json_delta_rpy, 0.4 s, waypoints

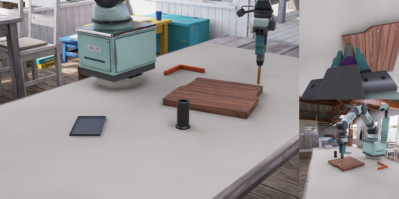R 516 229 174, 1 0 -100, 27 -96 0, 35. Camera 1287 -1265 583, -62 70 -34, 75 66 -1

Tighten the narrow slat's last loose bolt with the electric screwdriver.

{"arm": {"position": {"x": 6.1, "y": -21.3, "z": -1.0}, "rotation": {"roll": 0.0, "pitch": 0.0, "yaw": -1.5}, "grip": 0.27}}
